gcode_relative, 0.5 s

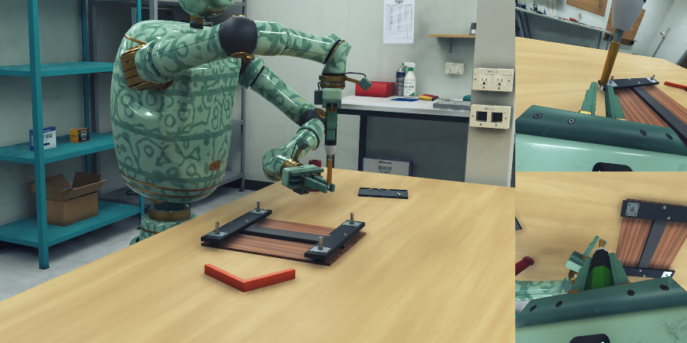R 518 -41 229, 0 0 -100, 35 -94 0, 30. L 511 -37 88, 90 -42 -13, -43 -90 1, 16. Base. Camera 1163 -1779 502, -43 88 -20, 90 44 2

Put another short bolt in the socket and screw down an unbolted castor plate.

T1 G91 G1 X-5.4 Y-12.6 Z20.6 A0.0 B0.0 C0.0 S0.5
T2 G91 G1 X-9.5 Y8.6 Z0.9 A0.6 B0.8 C0.2 S11.8
